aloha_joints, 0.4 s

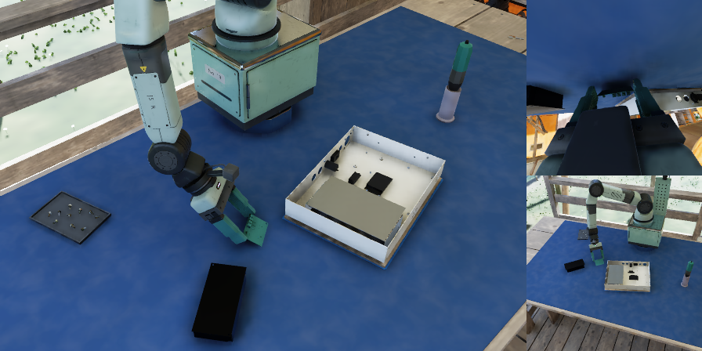R joints 70 62 9 114 -110 -32 -170, 303 -307 24, 51 36 -78, -58 81 -1, 66. Camera 876 -760 830, -55 49 -68, 67 74 0
[1.222, 1.091, 0.161, 1.982, -1.923, -0.551, -2.961, 0.71]

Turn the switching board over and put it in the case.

[1.059, 1.023, 0.097, 2.022, -1.904, -0.359, -2.854, 0.68]
